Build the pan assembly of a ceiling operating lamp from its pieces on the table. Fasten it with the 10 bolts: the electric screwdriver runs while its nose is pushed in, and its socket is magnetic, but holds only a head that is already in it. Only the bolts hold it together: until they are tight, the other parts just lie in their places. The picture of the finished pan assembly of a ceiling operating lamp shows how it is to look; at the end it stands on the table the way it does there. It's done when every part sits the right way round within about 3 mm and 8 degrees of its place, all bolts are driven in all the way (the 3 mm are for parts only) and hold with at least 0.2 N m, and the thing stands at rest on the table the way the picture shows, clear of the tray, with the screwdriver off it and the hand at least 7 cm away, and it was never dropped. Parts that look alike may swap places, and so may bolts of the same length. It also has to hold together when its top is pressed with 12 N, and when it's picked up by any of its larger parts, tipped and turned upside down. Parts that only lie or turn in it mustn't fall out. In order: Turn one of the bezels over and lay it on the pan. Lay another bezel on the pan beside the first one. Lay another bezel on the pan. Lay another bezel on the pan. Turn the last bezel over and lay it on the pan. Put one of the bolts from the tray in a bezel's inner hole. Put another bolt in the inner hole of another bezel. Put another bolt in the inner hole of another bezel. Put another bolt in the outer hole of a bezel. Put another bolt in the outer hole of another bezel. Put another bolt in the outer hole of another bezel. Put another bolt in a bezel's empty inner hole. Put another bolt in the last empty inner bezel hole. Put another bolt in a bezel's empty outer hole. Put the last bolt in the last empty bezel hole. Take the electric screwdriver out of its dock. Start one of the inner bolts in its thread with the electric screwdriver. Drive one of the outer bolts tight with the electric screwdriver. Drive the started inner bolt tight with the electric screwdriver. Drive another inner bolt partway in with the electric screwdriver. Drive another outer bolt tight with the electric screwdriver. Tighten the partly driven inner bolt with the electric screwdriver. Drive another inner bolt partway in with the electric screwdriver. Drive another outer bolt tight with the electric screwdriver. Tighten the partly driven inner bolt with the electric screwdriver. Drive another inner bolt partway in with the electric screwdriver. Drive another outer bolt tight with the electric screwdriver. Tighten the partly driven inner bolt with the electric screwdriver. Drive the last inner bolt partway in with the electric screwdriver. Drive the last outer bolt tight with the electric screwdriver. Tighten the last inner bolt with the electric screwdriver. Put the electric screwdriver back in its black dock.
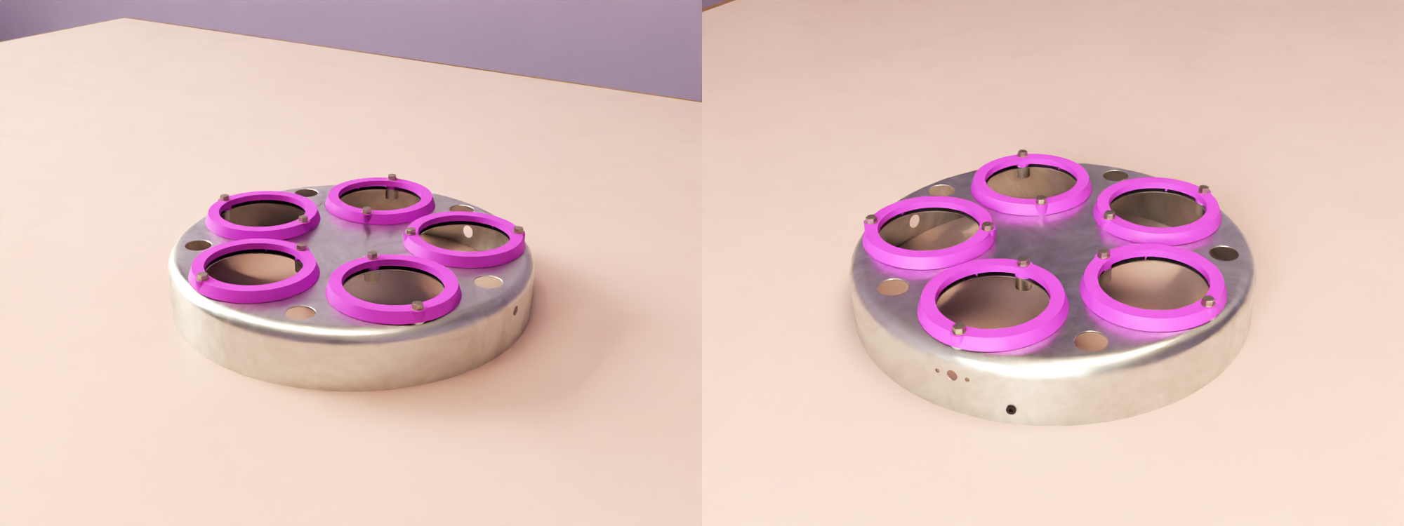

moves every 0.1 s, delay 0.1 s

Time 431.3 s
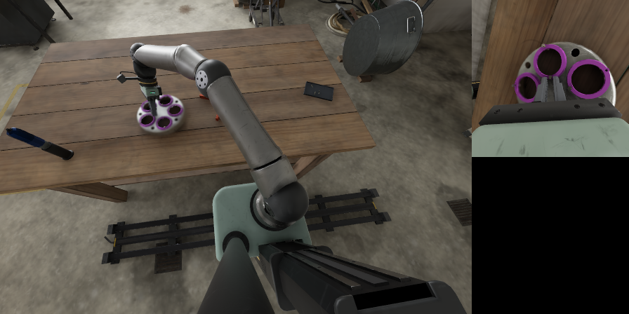C566 R408644370488588454440530574011e485576346

hold
hold
hold
hold
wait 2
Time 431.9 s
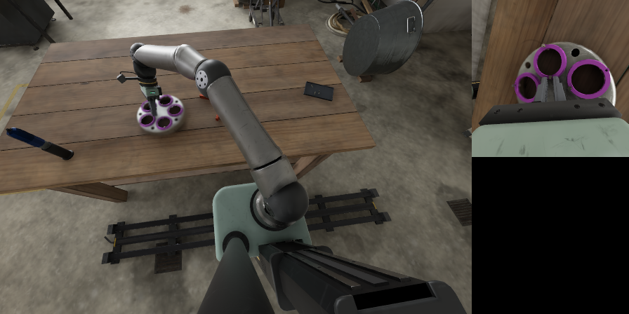C566 R408644370488588454440530574011e485576346

hold
hold
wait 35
R500499500
R500497500
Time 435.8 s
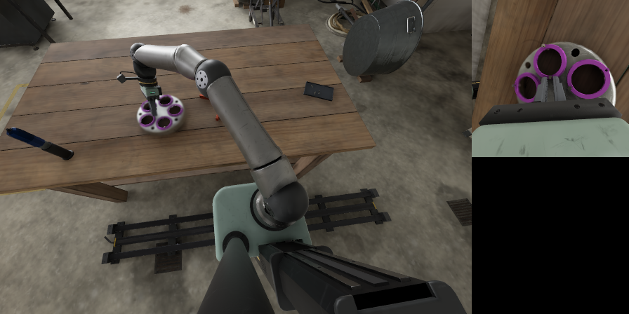C566 R408644370488588454440531574011e485576346

R500490500501500500500
R501483499502500500500
R501477499508502500500
R500475499514504500500
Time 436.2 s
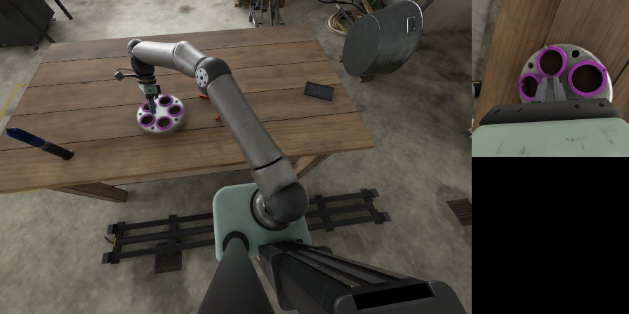C566 R408640370488589456440529575011e486573345

R500478499519505500500
R500485500521505500500
R500490500516504500500
R500494500508502500500
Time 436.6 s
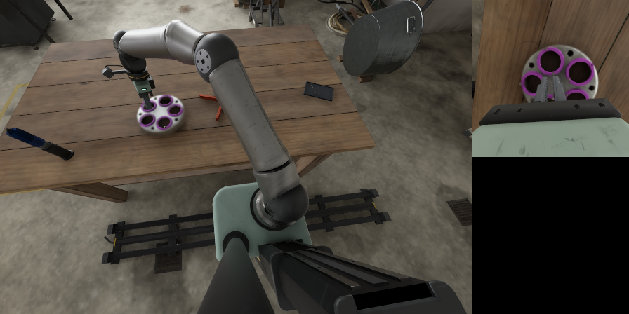C566 R408632369486597481446508584011e490554336

R500499501503501500500
R500500500501500500500
hold
hold
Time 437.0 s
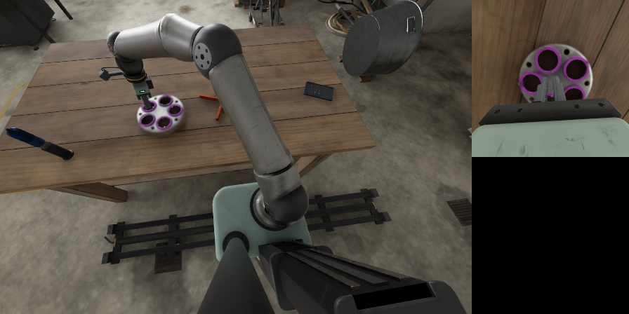C566 R408630369485598489447501585011e491550333

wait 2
B500498500
B500490500
B500479500
B500467500
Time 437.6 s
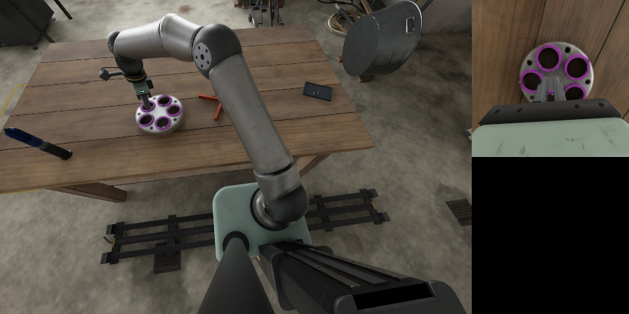C566 R408631369485598489447502585011e490550333

B500456500
B500448500
B500442500
B500438500
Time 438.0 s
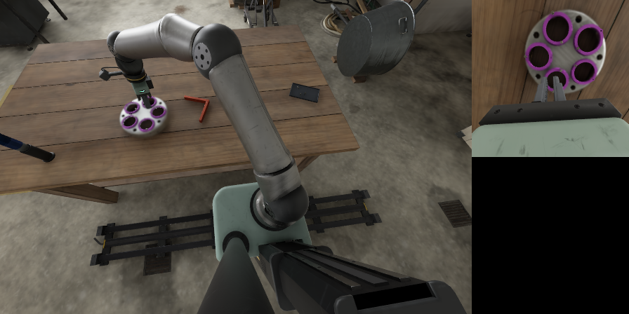C566 R408630369485598489447502585011e491550333

B500436500
B499437500
B499440500
B501444500
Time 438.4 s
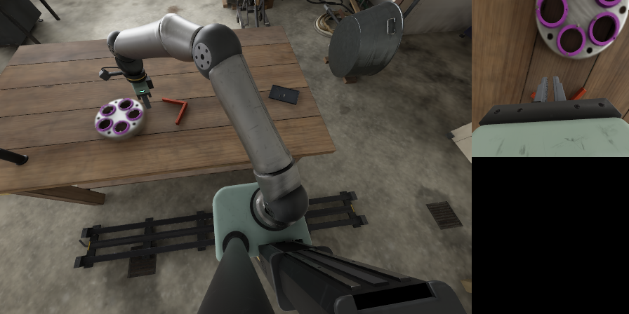C566 R408630369485598489447502585011e488550333

B501451500
B499460500
B499470500
B500482500
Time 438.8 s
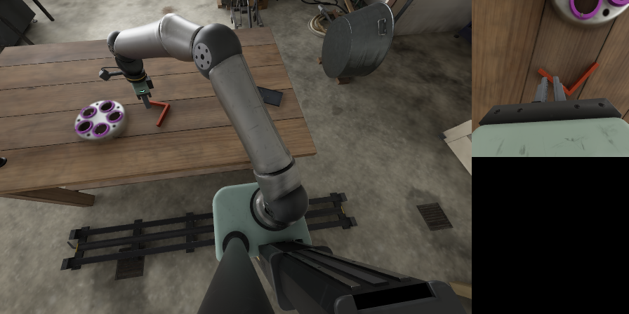C566 R408630369485598489447501585011e489550333

B500493500
hold
hold
hold
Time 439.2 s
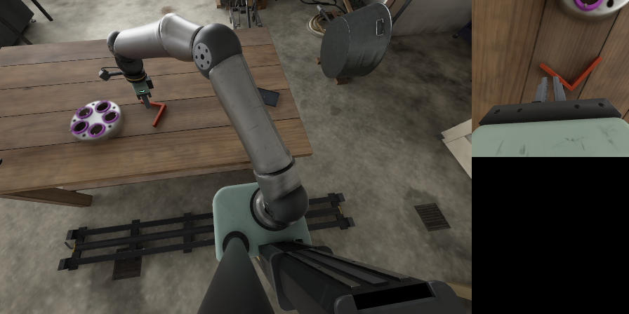C566 R408630369485598489447502585011e491550333

hold
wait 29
R502500501500501500500
R506500502501503499500
R516501504502509497500
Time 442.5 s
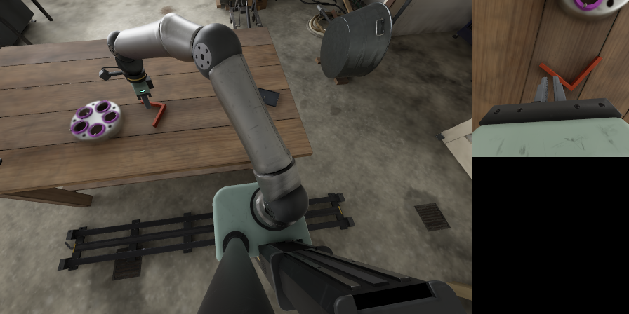C566 R408630370485598489448501586011e492550333

R527502506502515494500
R538502510502520492500
R544503511503524491504
R548502513502526490500
